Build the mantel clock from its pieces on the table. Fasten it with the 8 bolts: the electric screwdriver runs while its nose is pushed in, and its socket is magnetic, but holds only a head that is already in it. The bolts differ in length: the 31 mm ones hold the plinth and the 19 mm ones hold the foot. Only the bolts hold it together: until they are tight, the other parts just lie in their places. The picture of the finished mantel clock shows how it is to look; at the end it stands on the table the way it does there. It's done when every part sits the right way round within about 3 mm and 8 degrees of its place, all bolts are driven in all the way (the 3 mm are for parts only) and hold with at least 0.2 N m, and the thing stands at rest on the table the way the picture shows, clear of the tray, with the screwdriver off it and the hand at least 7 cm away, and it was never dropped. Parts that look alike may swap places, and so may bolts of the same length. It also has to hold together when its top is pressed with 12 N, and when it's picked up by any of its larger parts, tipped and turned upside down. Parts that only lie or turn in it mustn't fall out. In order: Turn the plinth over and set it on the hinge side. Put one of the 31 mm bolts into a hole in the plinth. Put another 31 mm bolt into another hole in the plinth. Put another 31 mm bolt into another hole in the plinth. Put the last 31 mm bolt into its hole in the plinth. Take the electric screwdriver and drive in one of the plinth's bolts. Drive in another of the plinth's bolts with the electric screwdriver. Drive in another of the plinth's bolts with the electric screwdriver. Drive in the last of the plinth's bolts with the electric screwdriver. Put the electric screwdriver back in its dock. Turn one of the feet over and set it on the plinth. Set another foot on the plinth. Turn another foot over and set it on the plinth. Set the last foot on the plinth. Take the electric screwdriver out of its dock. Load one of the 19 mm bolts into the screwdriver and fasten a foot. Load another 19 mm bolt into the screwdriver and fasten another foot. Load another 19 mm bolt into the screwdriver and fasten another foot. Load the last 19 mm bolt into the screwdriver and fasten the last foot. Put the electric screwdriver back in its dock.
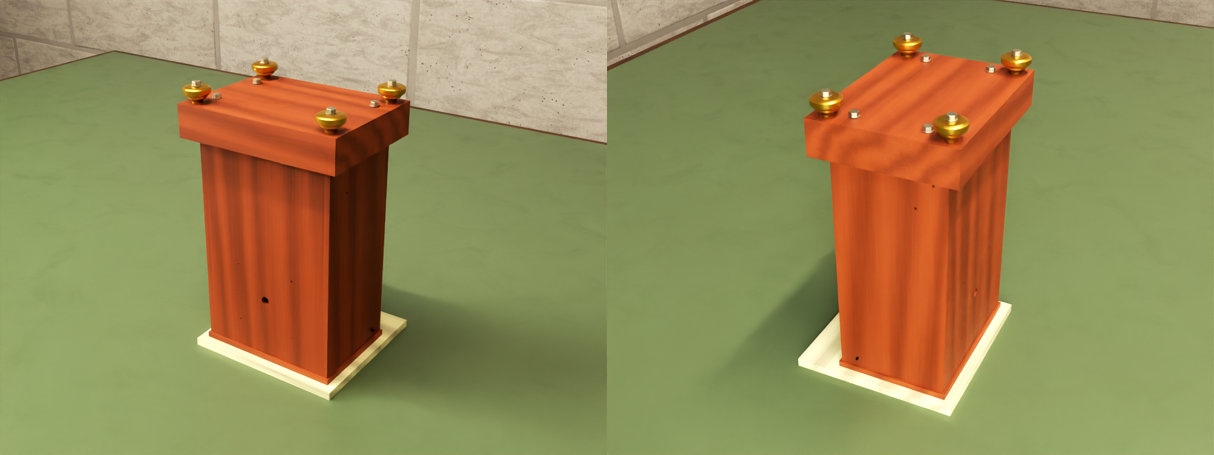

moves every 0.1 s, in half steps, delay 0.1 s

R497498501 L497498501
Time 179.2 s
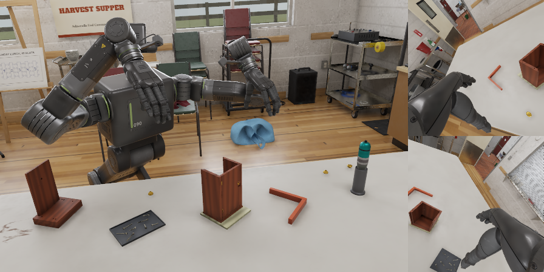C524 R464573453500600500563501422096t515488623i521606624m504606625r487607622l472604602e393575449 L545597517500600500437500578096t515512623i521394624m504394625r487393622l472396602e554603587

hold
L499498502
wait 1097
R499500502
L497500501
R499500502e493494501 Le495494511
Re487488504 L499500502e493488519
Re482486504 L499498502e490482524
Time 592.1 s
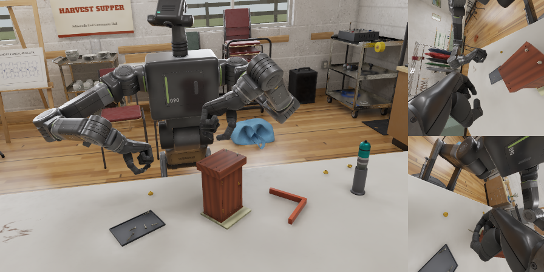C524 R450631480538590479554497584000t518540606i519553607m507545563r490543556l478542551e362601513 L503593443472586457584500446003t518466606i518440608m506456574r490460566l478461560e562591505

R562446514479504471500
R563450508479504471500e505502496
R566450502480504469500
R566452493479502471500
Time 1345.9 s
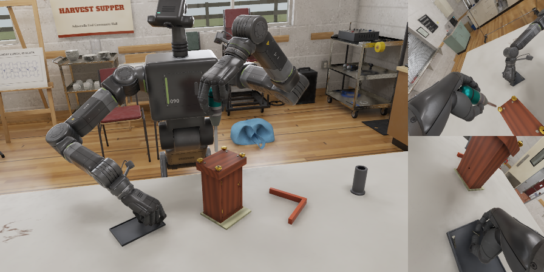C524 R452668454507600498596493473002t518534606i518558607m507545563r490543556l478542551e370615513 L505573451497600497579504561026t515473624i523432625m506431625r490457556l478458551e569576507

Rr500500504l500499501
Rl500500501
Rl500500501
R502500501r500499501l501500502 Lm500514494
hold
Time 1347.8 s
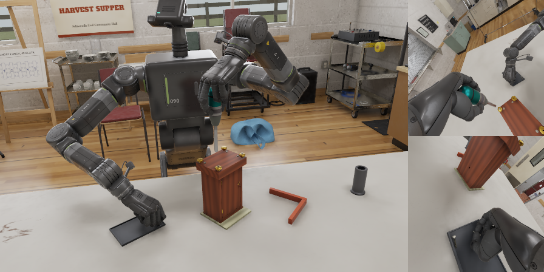C524 R452669454507600498596493473000t518540604i519554605m506543568r490540561l479539555e370616513 L505572451497600497579504561026t515473624i524432625m506431625r490457556l478458551e568576507

Rm500500497l500501498
Rt500503500m500500497r500501497l500501498 Lm500513495
Rt500503499m500501498
Rm500501498l500501499
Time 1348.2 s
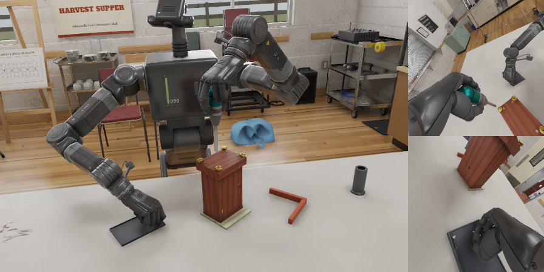C524 R452669454507600498596493473000t518540604i519554606m506544564r490541558l479540552e370616513 L505572451497600497579504561026t515473624i524432625m507431625r490457556l478458551e569576507

Rt500501500i500499500m500501500r499502500l500501500
Rm500500502r499501501l500500501
Rm500500503r500501502l500500502
hold
Rm500500502r500500501
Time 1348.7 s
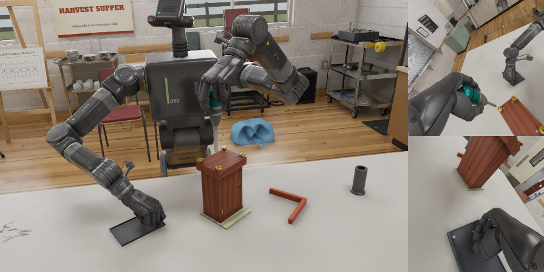C524 R452669454507600498596493473000t518541604i519554606m506544566r490542559l478541553e370616513 L505573451497600497579504561026t515473624i524432625m507431625r490457556l478458551e569576507

hold
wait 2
Re523554521
hold
Ri500498500
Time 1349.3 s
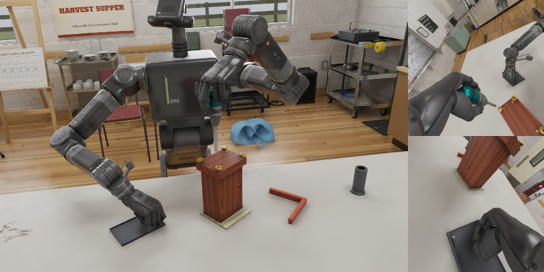C524 R452669454507600498596492473000t518540604i519554606m506544567r490542559l478541553e372620515 L505573451497600497579504561026t515473624i524432625m507431625r490457556l478458551e568576507

hold
hold
Rt500502500
hold
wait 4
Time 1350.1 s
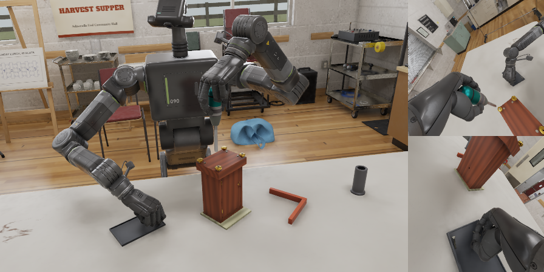C524 R452669454507600498596493473000t518541605i519554607m506544567r490542559l478541553e373622516 L505573451497600497579504561026t515473624i524432625m507431625r490457556l478458551e568576507

R498502504
R498498504l501499501
R499492502
R499482502i500497499 Lt503473491
R501478503t501503499
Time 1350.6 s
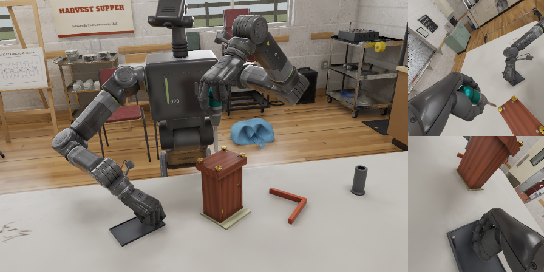C524 R452668454507600498596493473000t518541605i519554607m506544567r490542559l479540554e372622516 L505573451497600497579504561026t515473624i524432625m507431625r490457556l478458551e568576507

R501484503i501496498m500500499l500501499
Rt501505498i501495497m500500498r500500499 Lt503473490
R500496500r500501498l500501498
Rm500501498r500501498
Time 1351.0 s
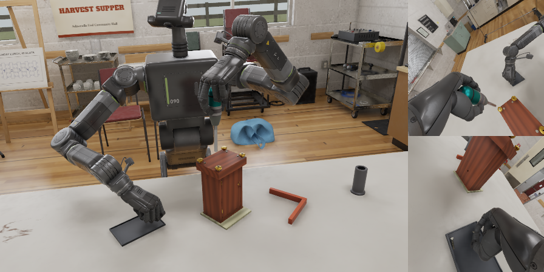C524 R452665454507600498596493473000t518541605i519554607m507544565r490542558l479541553e372621516 L505572451497600497579504561027t515473624i524432625m507431625r490457556l478458551e568576507

Rm500501498r500501498l500501498
hold
hold
Rr500500499
hold
hold
hold
hold
hold
Rm500500499
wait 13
Lt503475491i498512497
Lt503478493i498510498m499511496
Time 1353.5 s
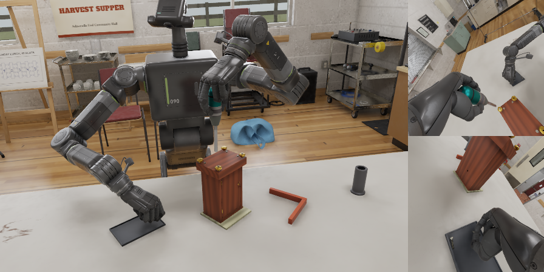C524 R452665454507600498596493473000t518541605i519554607m507545562r490543556l478542551e372621516 L505573451497600497579504561026t515473624i524432625m507431625r490457556l478458551e568576507

Lt503480494i498509498m499510497
Lt502482495m500509497
Lt501483495i499509498
Li499508498m500508497
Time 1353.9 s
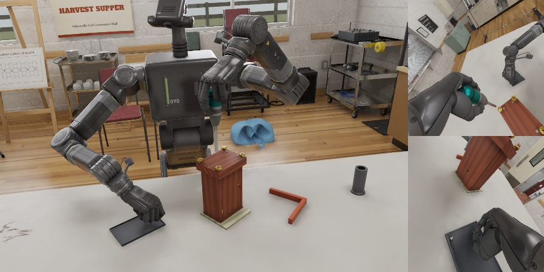C524 R452665454507600498596493473000t518541605i519554607m507545562r490543556l478542551e372621516 L505573451497600497579504561027t516473624i523431625m506431625r490457556l478458551e568576507

Lt500484495
Lt500485496
Li499507498
hold
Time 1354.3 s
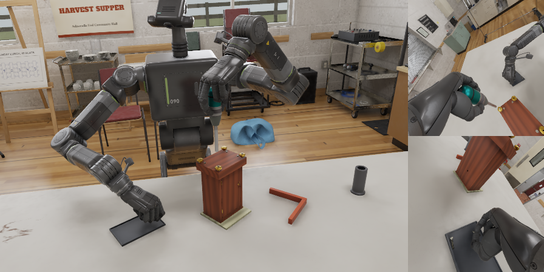C524 R452665454507600498596493473000t518541605i519554607m507545562r490543556l478542551e372621516 L505573451497600497579504561027t516474624i523431625m506431625r490457556l478458551e568576507

Lm500507497
hold
hold
Lt500485496
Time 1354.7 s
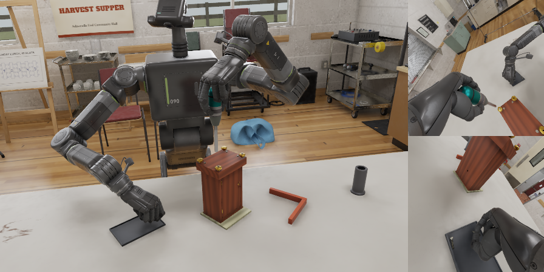C524 R452665454507600498596493473000t518541605i519554607m507545562r490543556l478542551e372621516 L505573451497600497579504561027t516474624i523432625m506431625r490457556l478458551e569576507

hold
hold
hold
hold
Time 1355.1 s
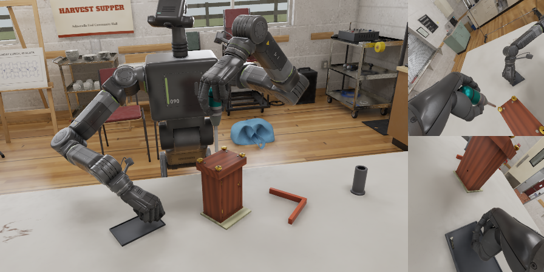C524 R452665454507600498596493473000t518541605i519554607m507545562r490543556l478542551e372621516 L505573451497600497579504561027t515474624i523432625m506431625r490457556l478458551e569576507

hold
Ri501494497 Lm500507498
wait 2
Rt500505497
hold
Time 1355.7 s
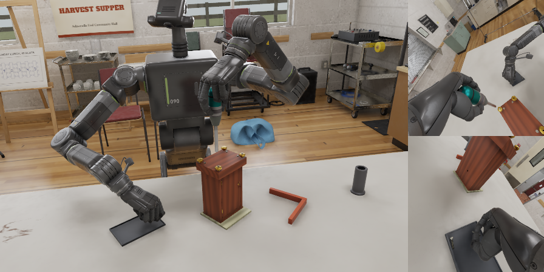C524 R452665454507600498596493473000t518541606i519553608m507545562r490543556l478542551e372621516 L505573451497600497579504561028t515474624i523432625m506431625r490457556l478458551e569576507

hold
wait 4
R501496503
R501490503
R503482504
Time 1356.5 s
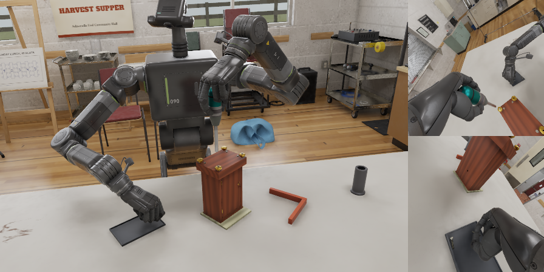C524 R452665454507600498596493473000t518541606i519553608m507545562r490543556l478542551e372621516 L505573451497600497579504561028t515474624i523432625m506431625r490457556l478458551e568576507

R506468505496498500500
R510452512489494499500
R521434524480490499500
R532428534474488498500
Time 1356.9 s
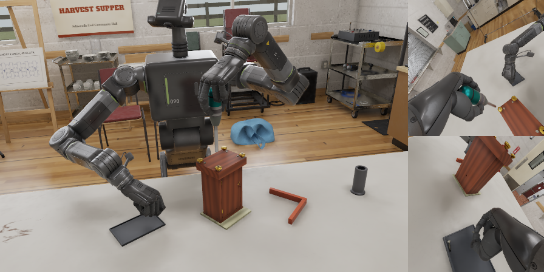C524 R453659455507600495597492475000t518541606i519553608m507545562r490543556l478542551e371619515 L505573451497600497579504561028t515474624i523432625m506431625r490457556l478458551e569576507

R538430540469486495500
R541438539469486495500
R540446536468486497500
R542450533470484498500 Lt502485496
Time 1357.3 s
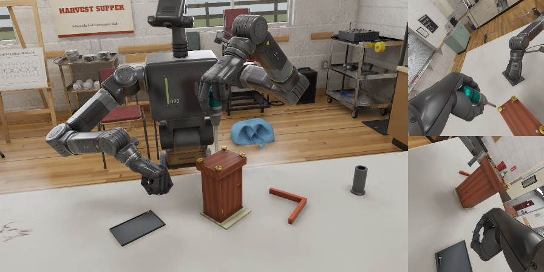C524 R461645462511596474598485487000t518541606i519553608m507545562r490543556l478542551e368617516 L505572451497600497579504561028t515474624i523432625m506431625r490457556l478458551e569576507

R542454533471484496500
R541456530469484495500
R540458527468486497500
R543460526468486497500
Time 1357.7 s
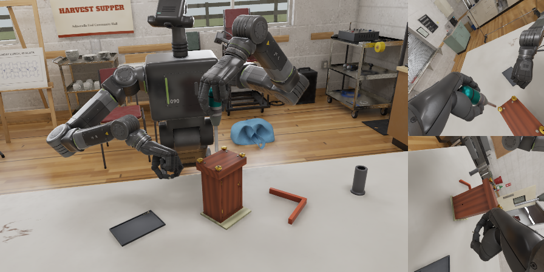C524 R469635468517587454598482502000t518541606i519553608m507545562r490543556l478542551e369618516 L505573451497600497579504561028t515474624i523432625m506431625r490457556l478458551e568576507

R544460525469484495500
R545462523469484495500i501495496 Lt501485496
R545462521469486495500
R545464518468486497500
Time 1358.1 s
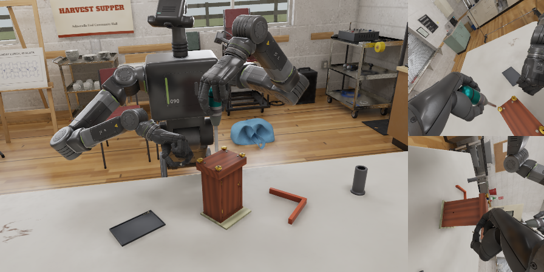C524 R479626472525574437597482517000t518541606i519553607m507545562r490543556l478542551e373620513 L505573451497600497579504561028t515474624i523431625m506431625r490457556l478458551e568576507

R547466517468484497500
R551466515468484497500 L502496505
R553464511469486495500 L503496508500502500500
R555466510469486495500 L506498514500506500500
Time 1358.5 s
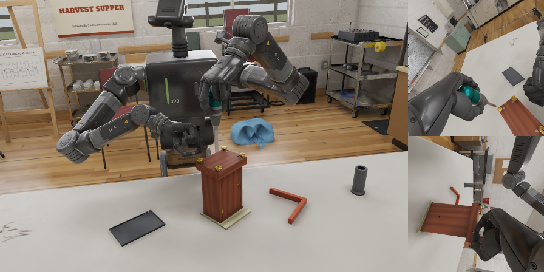C524 R490618474535556425594485532000t518541605i519553607m507545562r490543556l478542551e380622510 L505573451497600497579504561028t515474624i523431625m506431625r490457556l478458551e569576507

R560468506468484497500 L514498530500512500500
R564470501468484497500 L521498542500520500500
R573474494468486497500 L523496548500528500500
R573484488471486496500 L522496549500532500500
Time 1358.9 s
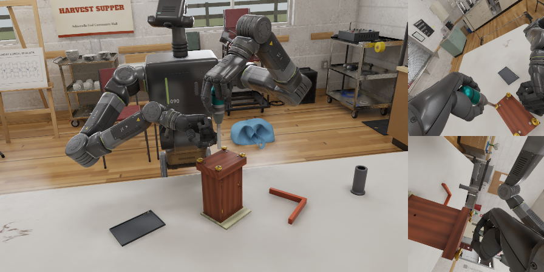C524 R505610475546534418588493546000t518541605i519553607m507545562r490543556l478542551e393624503 L509573458497600497586504551028t515474624i523431625m506431625r490457556l478458551e573578509

R560506488477488497500 L522496549500534500500
R539528491483492498500 L520498548500532500500
R518536496490496497500 L519504550502532501500
R504532500496498498500 L518512548502528501500e528510521
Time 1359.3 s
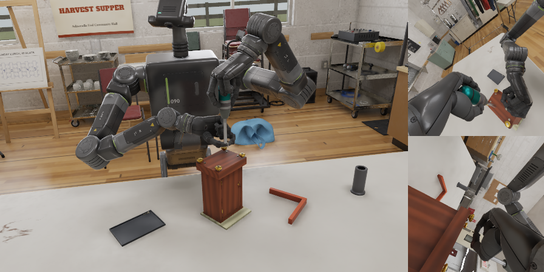C524 R517612472552520417585500553000t518541605i519553607m507545562r490543556l478542551e399626503 L513573468496600498596505529028t515474624i523431625m506431625r490457556l478458551e577582512

R497520501 L511520531500520500500e531504523
R497510501 L505522516500512500500
L499518506
L497508501
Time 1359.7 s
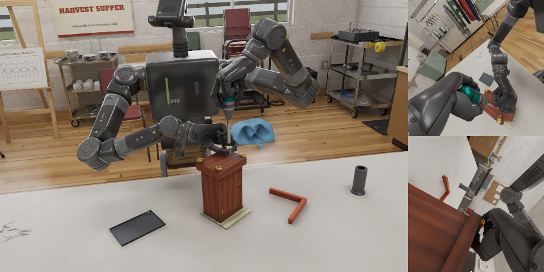C524 R517616472553520417584500554000t518541605i519553607m507545562r490543556l478542551e398628504 L516578473496600498599505516028t515474624i523431625m506431625r490457556l478458551e581583515

hold
hold
L498496504
hold
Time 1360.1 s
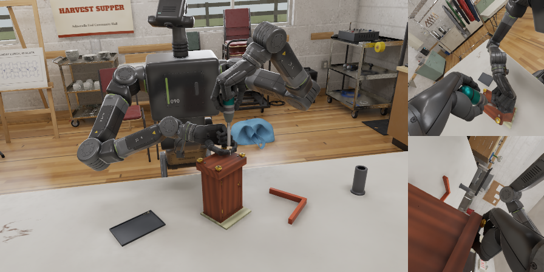C524 R517617472553520417584500554000t518541605i519553607m507545562r490543556l478542551e398628504 L516579473495600499599505516028t515474624i523431625m506431625r490457556l478458551e581584515

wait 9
Lt500485496
hold
hold
hold
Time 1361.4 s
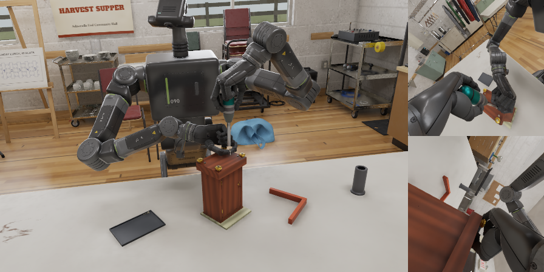C524 R517617472553520417584500554000t518541605i519553607m507545562r490543556l478542551e398628504 L516579473495600499599505516027t514474624i523432625m506431625r490457556l478458551e581584515

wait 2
Lt502485497
hold
Lt502485496
hold
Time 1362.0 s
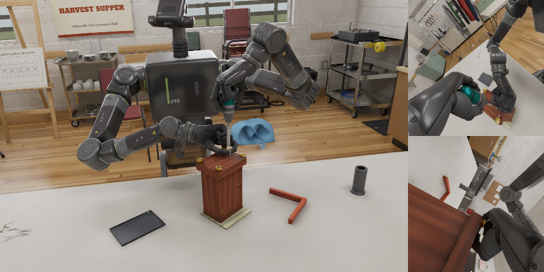C524 R517617472553520417584500554000t518541605i519553607m507545562r490543556l478542551e398628504 L516579473495600499599505516028t515474624i523432625m506431625r490457556l478458551e581584515

hold
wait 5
L499498502
R498500504 L501500503
L502502501
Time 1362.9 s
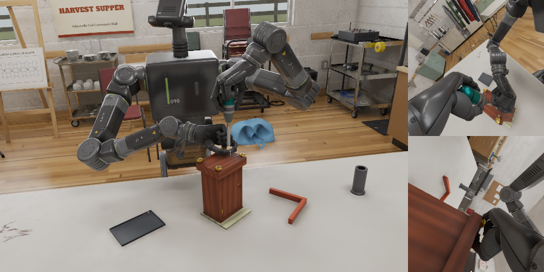C524 R517617472553520417584500554000t518541605i519553607m507545562r490543556l478542551e398628504 L516579473495600499599505516027t515474624i523431625m506431625r490457556l478458551e581584515

R499498502 L502502501
L500502500
L499502502
hold
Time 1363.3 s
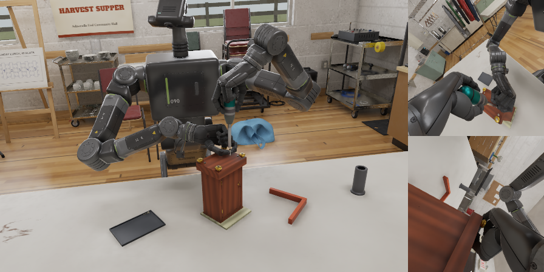C524 R517617472553520417584500554000t518541605i519553607m507545562r490543556l478542551e398628504 L516581473495600499599505516027t515474624i523431625m506431625r490457556l478458551e582585516

hold
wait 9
Rt501505498
hold
Li500506499
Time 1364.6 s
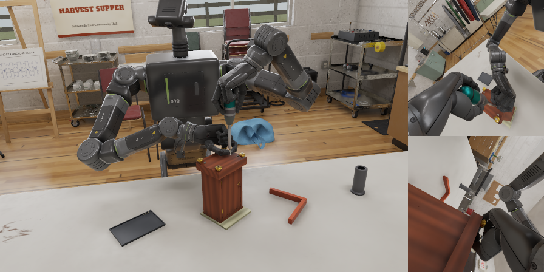C524 R517617472553520417584500554000t518541606i519553607m507545562r490543556l478542551e398628504 L516581473495600499599505516027t515474624i523431625m506431625r490457556l478458551e582585516

hold
hold
hold
Li499507498
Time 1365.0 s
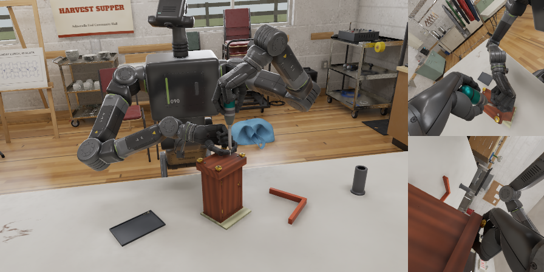C524 R517617472553520417584500554000t518541606i519554607m507545562r490543556l478542551e398628504 L516581473495600499599505516027t515473624i524431625m506430625r490457556l478458551e582585516

hold
hold
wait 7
Lt502486496
hold
